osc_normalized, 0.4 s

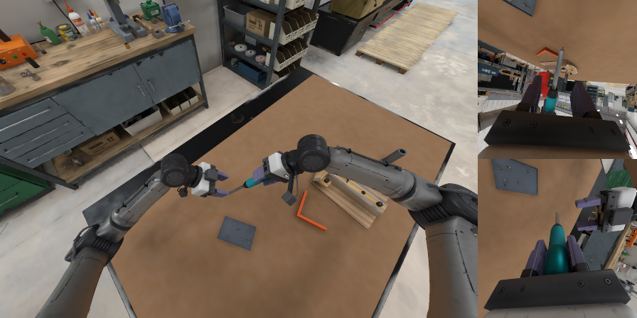R 431 -73 292, -5 64 -77, -1 77 64, 35. L 425 56 238, 0 -72 -69, 100 4 -4, 50. Base. Head 0 60. Camera 227 0 765, 50 0 -87, 0 -100 0

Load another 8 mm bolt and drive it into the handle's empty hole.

[-0.151, 0.042, 0.072, -0.592, -0.044, -0.020, 1.00, 0.000, 0.000, 0.000, -0.007, 0.014, 0.014, -0.07, 0.000, 0.000, 0.000, 0.000, 0.000]
